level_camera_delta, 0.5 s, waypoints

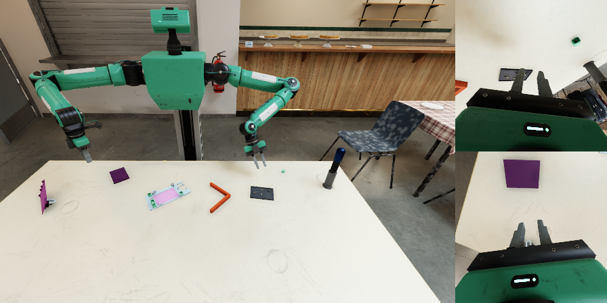R -638 570 769, 0 100 0, 74 0 -67, 28. L 185 670 856, 36 83 -43, 93 -33 13, 28. Base. Camera 1510, 1 56 83, 100 -1 0

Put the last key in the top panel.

R500500500500500500500 L620510542475442528500 B500500500
